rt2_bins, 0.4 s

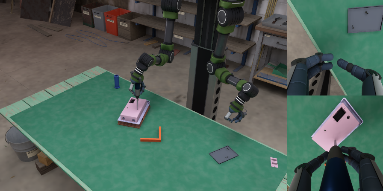R 524 -139 229, 0 -2 -100, -97 25 -1, 26, tips 0 -22 145, 12 21 146, -12 21 146. L 264 440 133, 0 -1 -100, 87 -50 0, 8, tips 0 13 130, 12 -12 131, -12 -12 131. Base. Camera 1633 961 1231, -61 -57 -55, -68 73 -1

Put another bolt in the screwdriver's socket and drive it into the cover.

0 128 127 127 128 128 128 233 128 128 128 128 128 128 128 128 128 128 128 128 128 128 128 238 128 128 128 128 128 128 128 128 128 128 128 128
